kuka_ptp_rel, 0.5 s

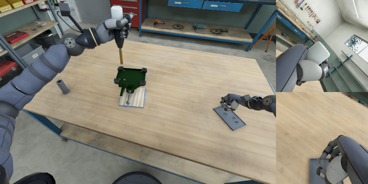R joints 36 63 -49 74 92 -41 -3, 570 -426 40, -5 31 -95, 100 6 -3, 0, tips 18 40 106, 19 53 108, 7 45 63, -10 43 56, -22 42 51. L joints 54 49 -43 107 115 -20 45, 564 72 468, -9 -99 5, -98 8 -18, 0, tips 36 -62 104, 19 -34 74, 5 -35 75, -9 -29 70, -21 -27 69. Torso joints 690. Base. Head 7 50. Camera 128 10 637, 64 8 -77, 12 -99 0

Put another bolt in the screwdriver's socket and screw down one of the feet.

R: PTP_REL {A1 2.53, A2 -3.72, A3 3.91, A4 -0.69, A5 14.85, A6 -16.05, A7 -3.41}
R: SET_thumb({thumb_x 0.2, thumb_y 1.0, thumb_z 0.0})
R: SET_index({index_x -0.1, index_y -1.1, index_z 0.0})
L: PTP_REL {A1 27.48, A2 -1.12, A3 -18.29, A4 5.23, A5 -30.53, A6 -11.02, A7 38.14}
SET_torso({t1 -2.2})
